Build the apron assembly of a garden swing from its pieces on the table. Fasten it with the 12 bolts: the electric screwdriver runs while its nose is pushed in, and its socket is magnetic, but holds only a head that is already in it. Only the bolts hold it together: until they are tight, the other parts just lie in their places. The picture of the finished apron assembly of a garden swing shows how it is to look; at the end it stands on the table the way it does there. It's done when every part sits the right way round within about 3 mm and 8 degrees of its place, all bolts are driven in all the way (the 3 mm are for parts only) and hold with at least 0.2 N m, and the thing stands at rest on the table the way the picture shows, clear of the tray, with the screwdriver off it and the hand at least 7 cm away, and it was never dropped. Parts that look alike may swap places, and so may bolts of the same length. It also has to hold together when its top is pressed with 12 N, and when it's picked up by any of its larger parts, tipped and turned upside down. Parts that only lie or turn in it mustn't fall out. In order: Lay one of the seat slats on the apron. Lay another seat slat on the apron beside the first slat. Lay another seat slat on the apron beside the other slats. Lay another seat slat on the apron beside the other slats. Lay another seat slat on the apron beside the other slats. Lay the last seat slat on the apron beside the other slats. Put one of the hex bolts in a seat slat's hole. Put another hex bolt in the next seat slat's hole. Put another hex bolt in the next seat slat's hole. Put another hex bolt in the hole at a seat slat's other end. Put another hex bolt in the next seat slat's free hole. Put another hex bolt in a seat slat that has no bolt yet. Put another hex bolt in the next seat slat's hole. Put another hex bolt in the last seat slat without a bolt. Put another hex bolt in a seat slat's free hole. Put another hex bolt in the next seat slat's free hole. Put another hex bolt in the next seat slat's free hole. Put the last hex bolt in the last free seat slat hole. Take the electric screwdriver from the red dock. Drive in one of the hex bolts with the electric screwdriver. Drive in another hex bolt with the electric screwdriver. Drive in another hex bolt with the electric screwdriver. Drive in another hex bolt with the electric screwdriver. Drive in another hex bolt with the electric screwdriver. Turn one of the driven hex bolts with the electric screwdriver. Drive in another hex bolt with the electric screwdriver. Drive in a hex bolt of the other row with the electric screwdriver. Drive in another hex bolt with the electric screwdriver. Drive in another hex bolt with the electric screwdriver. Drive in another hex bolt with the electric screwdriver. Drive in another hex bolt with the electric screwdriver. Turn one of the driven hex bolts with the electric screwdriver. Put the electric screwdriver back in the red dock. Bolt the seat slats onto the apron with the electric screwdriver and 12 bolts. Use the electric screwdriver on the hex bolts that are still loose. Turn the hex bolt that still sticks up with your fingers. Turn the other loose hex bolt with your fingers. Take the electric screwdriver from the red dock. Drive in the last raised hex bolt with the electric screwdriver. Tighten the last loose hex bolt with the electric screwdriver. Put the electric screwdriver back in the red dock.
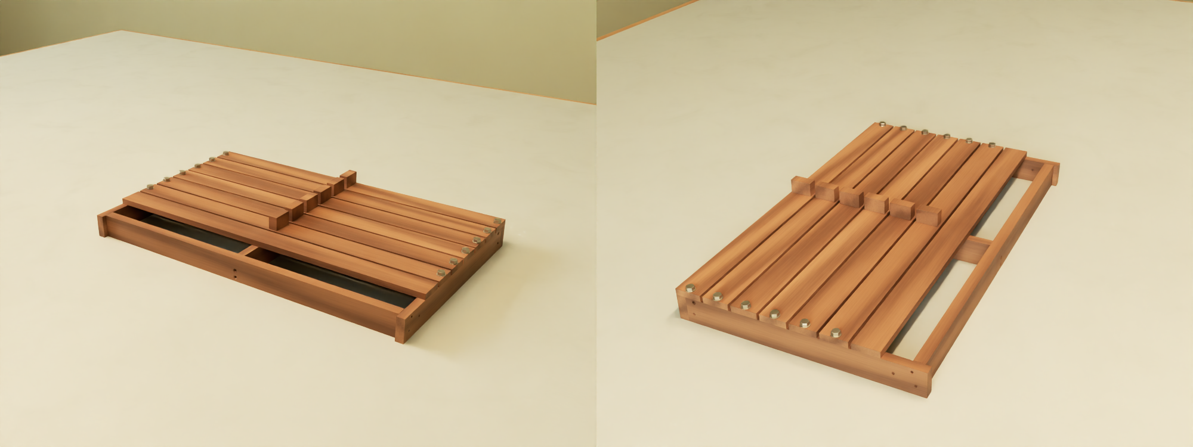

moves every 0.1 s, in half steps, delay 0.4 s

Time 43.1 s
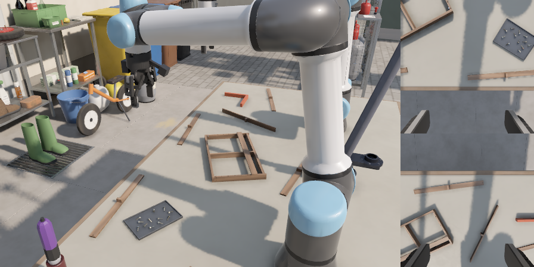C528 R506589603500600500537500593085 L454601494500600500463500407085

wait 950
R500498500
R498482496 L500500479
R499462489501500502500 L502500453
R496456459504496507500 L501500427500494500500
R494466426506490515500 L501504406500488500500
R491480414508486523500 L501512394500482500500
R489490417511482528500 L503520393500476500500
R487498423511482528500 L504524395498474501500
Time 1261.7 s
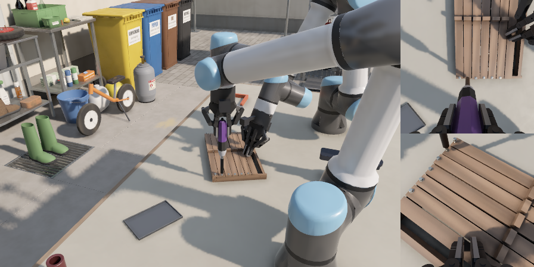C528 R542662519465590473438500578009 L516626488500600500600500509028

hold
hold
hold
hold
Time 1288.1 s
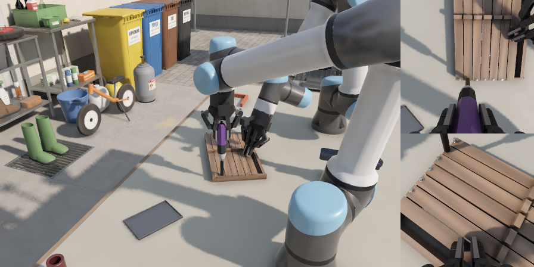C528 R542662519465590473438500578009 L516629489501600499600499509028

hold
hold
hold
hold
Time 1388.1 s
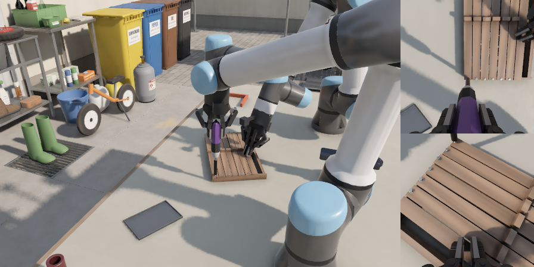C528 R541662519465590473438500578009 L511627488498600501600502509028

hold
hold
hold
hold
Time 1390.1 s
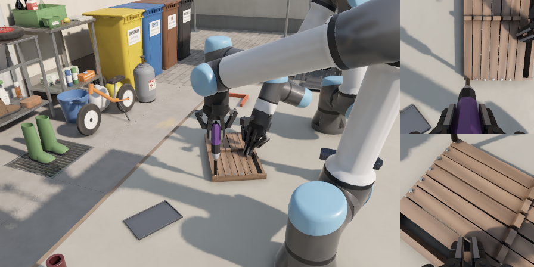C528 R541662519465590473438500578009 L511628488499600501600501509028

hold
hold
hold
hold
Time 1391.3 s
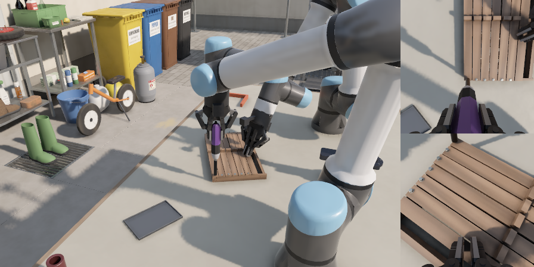C528 R541662519465590473438500578009 L511628488498600501600501509028

hold
hold
L501514497
hold
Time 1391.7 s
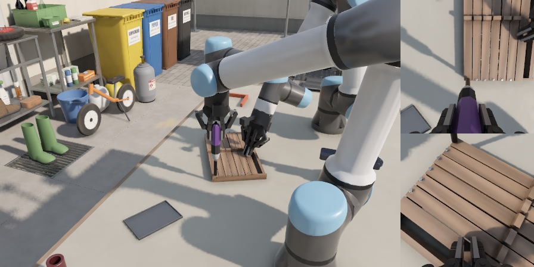C528 R541662519465590473438500578009 L511629488498600501600501509028

hold
hold
hold
L500512500
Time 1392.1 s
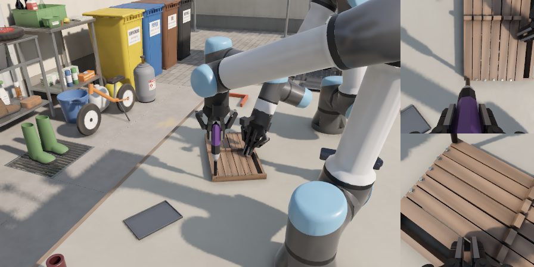C528 R541662519465590473438500578009 L511629488499600501600501509028

hold
hold
L501512497
hold
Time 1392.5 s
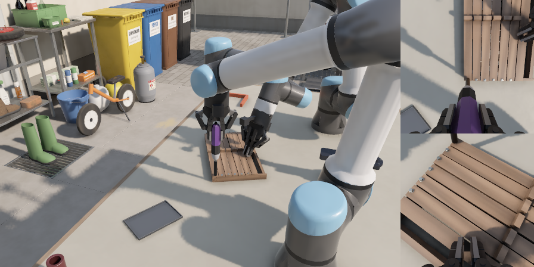C528 R541662519465590473438500578009 L511629488499600501600501509028

hold
L502514499
hold
hold
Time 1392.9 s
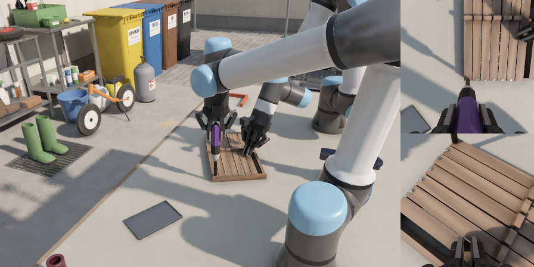C528 R541662519465590473438500578009 L511629488499600501600501509028

hold
hold
hold
hold
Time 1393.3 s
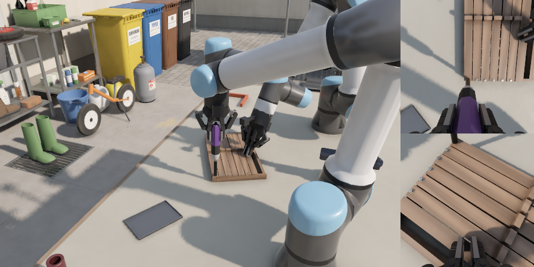C528 R541662519465590473438500578009 L511629488499600501600501509028

hold
hold
hold
hold
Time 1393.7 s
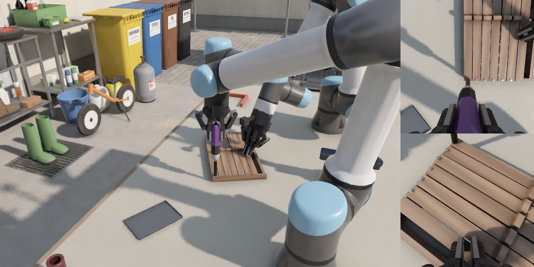C528 R541662519465590473438500578009 L511629488498600501600501509028

hold
hold
hold
hold
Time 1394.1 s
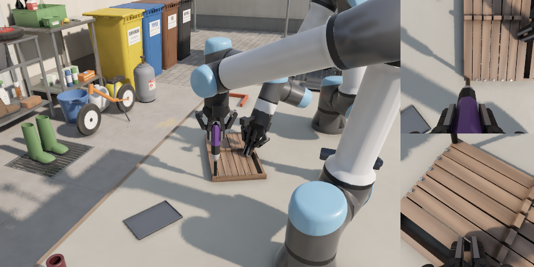C528 R541662519465590473438500578009 L511629488499600501600501509028

hold
hold
hold
hold
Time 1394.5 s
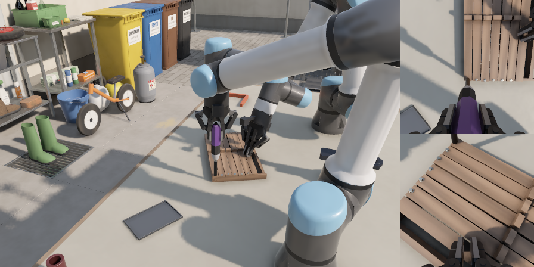C528 R541662519465590473438500578009 L511629488498600501600501509028

hold
hold
hold
hold
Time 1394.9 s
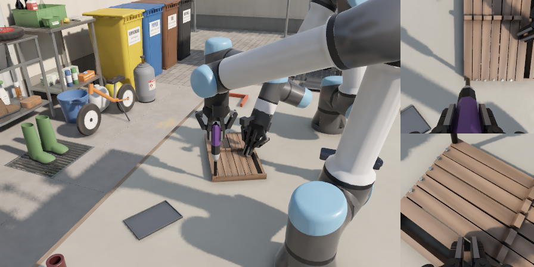C528 R541662519465590473438500578009 L511629488499600501600501509028

hold
hold
hold
hold
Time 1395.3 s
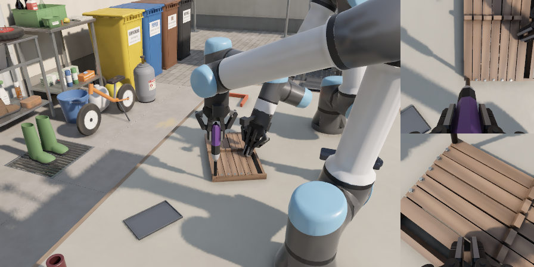C528 R541662519465590473438500578009 L511629488498600501600501509028

hold
hold
hold
hold
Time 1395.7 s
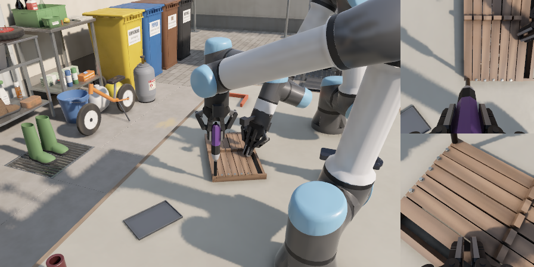C528 R541662519465590473438500578009 L511629488498600501600501509028

hold
hold
hold
hold
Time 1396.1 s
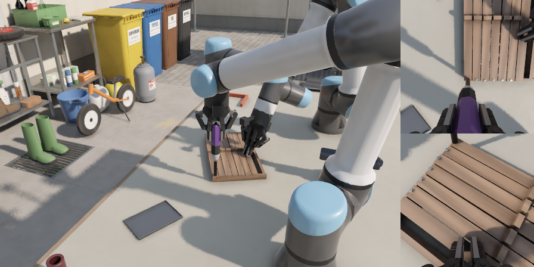C528 R541662519465590473438500578009 L511629488498600501600501509028

hold
hold
hold
hold
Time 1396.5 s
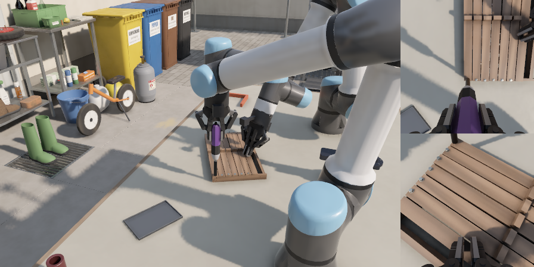C528 R541662519465590473438500578009 L511629488498600501600501509028

hold
hold
hold
hold
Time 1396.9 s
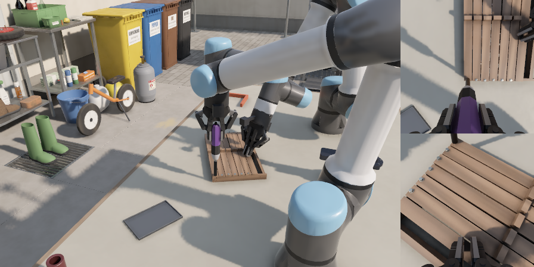C528 R541662519465590473438500578009 L511629488499600501600501509028

hold
hold
hold
hold
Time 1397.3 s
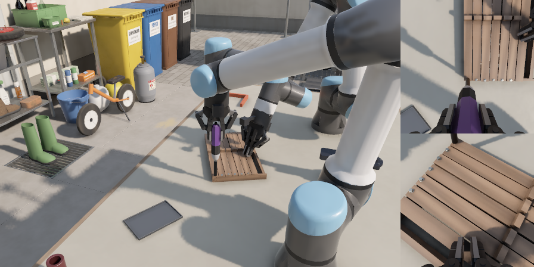C528 R541662519465590473438500578009 L511629488498600501600501509028

hold
hold
hold
hold
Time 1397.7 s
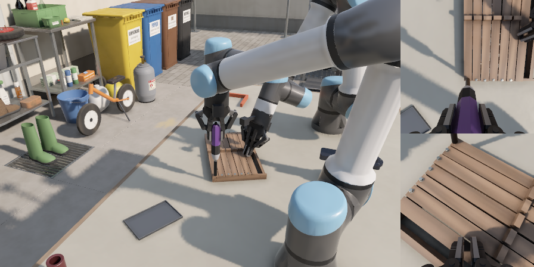C528 R541662519465590473438500578009 L511629488498600501600501509028

hold
hold
hold
hold
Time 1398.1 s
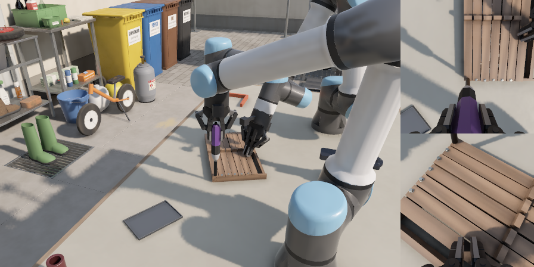C528 R541662519465590473438500578009 L511629488498600501600501509028

hold
hold
hold
hold
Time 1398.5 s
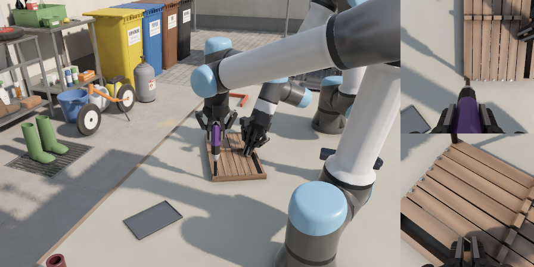C528 R541662519465590473438500578009 L511629488499600501600501509028

hold
hold
hold
hold
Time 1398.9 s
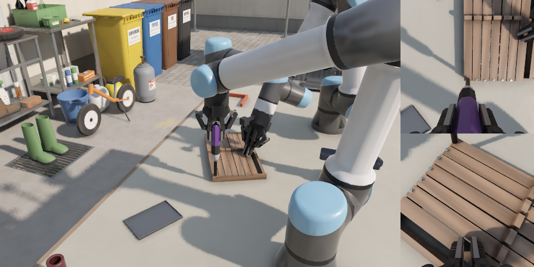C528 R541662519465590473438500578009 L511629488498600501600501509028

hold
hold
hold
hold
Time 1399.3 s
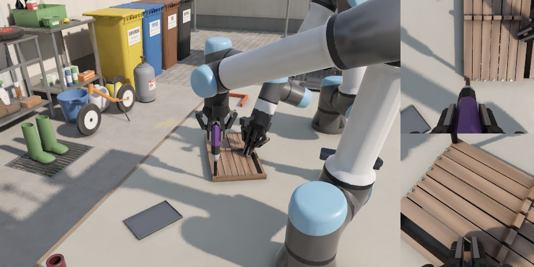C528 R541662519465590473438500578009 L511629488498600501600501509028

hold
hold
hold
hold
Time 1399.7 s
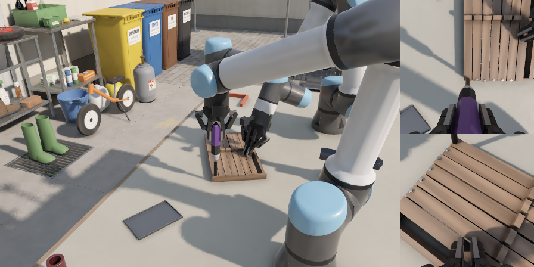C528 R541662519465590473438500578009 L511629488498600501600501509028

L501512497
L500496500
L500472500
L499448514
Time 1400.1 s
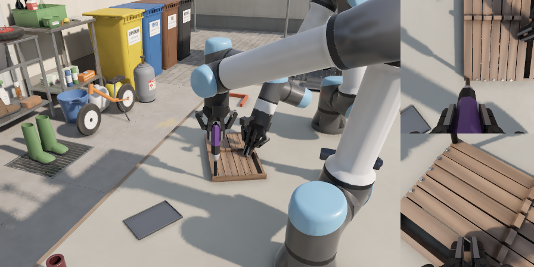C528 R541662519465590473438500578009 L511629488498600501600501509028

L496432534
L495444562
L493462591
L490478603
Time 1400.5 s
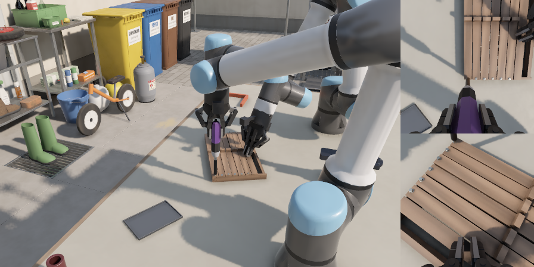C528 R541662519465590473438500578009 L511623489498600502600502509028

L490488606
L489492604
L488492602
L490494602
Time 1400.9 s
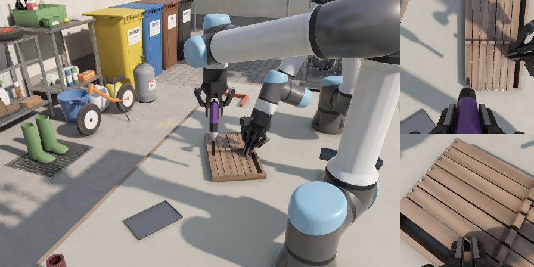C528 R541662519465590473438500578009 L509614506498600500600502509028

L490498603
L491504605
L489510609504502498500
L489516600
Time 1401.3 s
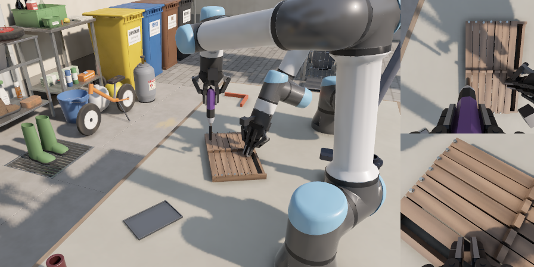C528 R541662519465590473438500578009 L507613529498600500600502509028

L491524592
L494532567
L499538535
L501526513
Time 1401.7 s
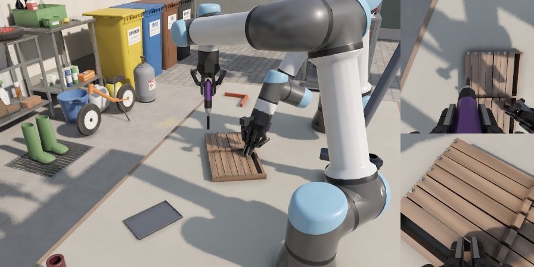C528 R541662519465590473438500578009 L505615551499600501600501508028

L499510503
hold
hold
L500498500
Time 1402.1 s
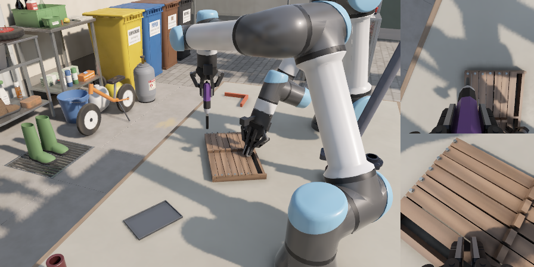C528 R541662519465590473438500578009 L505622561499600501600501508028

hold
hold
hold
hold
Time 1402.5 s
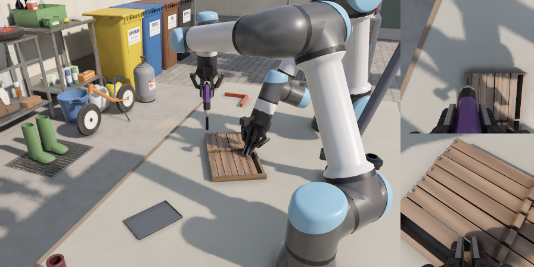C528 R541662519465590473438500578009 L505622561499600502600501508028

hold
hold
hold
hold
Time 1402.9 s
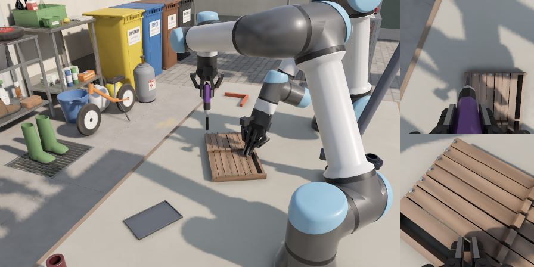C528 R541662519465590473438500578009 L505622561499600502600501508028

hold
hold
hold
hold
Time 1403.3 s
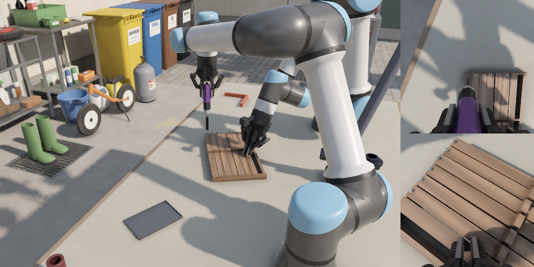C528 R541662519465590473438500578009 L505622561499600502600501508028

hold
hold
hold
hold
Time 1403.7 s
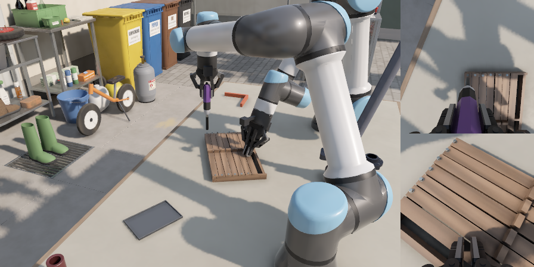C528 R541662519465590473438500578009 L505622561499600502600501508028

hold
hold
hold
hold
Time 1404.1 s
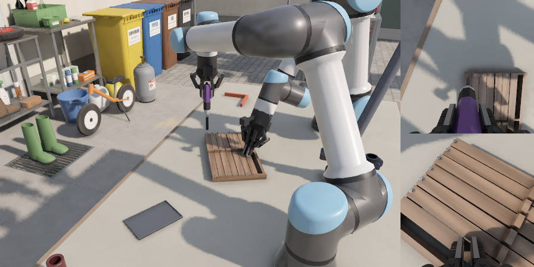C528 R541662519465590473438500578009 L505622561499600502600501508028

hold
hold
hold
hold
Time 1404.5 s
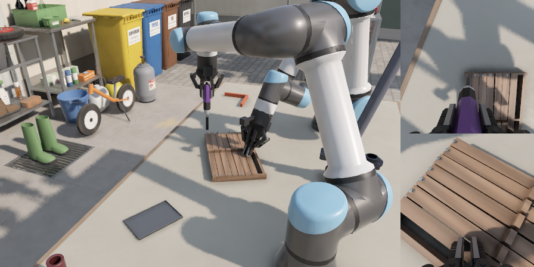C528 R541662519465590473438500578009 L505622561499600502600501508028

hold
hold
hold
hold
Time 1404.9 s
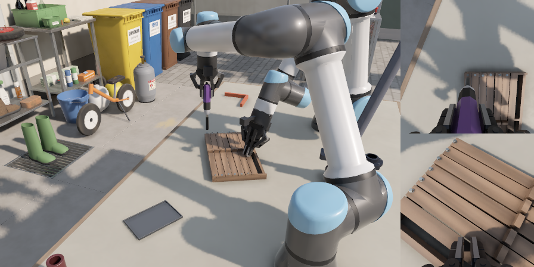C528 R541662519465590473438500578009 L505622561499600502600501508028

hold
hold
hold
hold
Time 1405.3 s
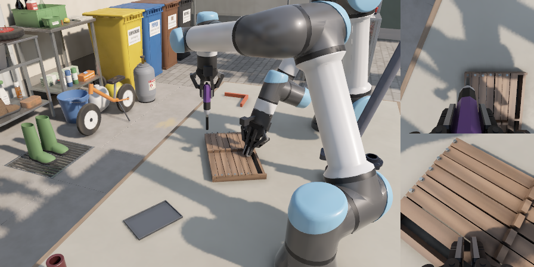C528 R541662519465590473438500578009 L505622561499600502600501508028

hold
hold
hold
hold
